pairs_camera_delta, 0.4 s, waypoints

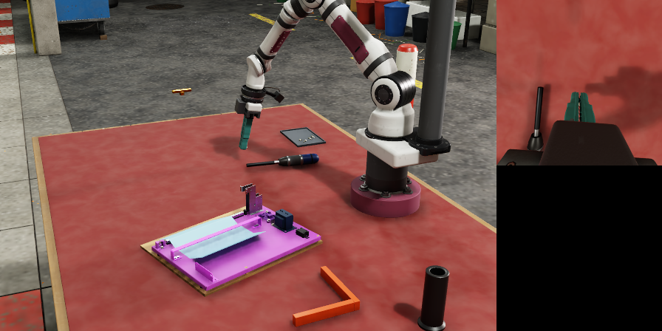R -15 -61 1819, -18 90 40, -27 -44 86, 2. Camera 1456, -2 -92 -38

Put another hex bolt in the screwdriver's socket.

position x=-11 y=+37 z=-52 rotation rx=-0.6 ry=+0.7 rz=+3.2 grip=-2
